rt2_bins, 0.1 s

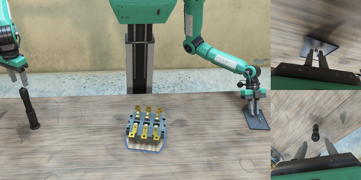R 407 -546 269, 0 0 -100, -50 -86 0, 58. L 386 557 22, 56 6 -83, -10 100 0, 18. Camera 1298 -93 864, -80 4 -60, 5 100 0

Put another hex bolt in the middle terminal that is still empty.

0 128 128 128 128 128 128 121 128 127 128 128 128 128 214
